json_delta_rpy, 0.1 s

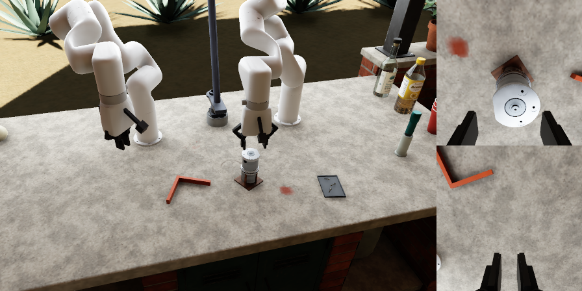R 431 -411 270, 0 0 -100, 72 -69 0, 17. L 430 28 183, 3 -1 -100, -10 -99 0, 67. Camera 1367 -335 930, -77 19 -61, 24 97 0

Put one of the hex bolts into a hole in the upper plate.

{"left": {"position": {"x": 2.6, "y": 10.6, "z": 0.0}, "rotation": {"roll": 0.1, "pitch": -1.5, "yaw": -4.9}, "grip": 0.30}}
